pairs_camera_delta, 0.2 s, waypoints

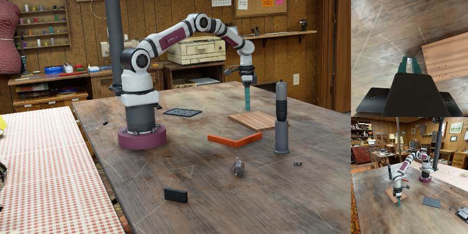R 307 -45 1804, 7 96 25, -7 26 -96, 14. Camera 450, -7 -97 -25

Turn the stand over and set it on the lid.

position x=+2 y=-11 z=-30 rotation rx=-0.5 ry=-2.3 rz=-0.3 grip=-4
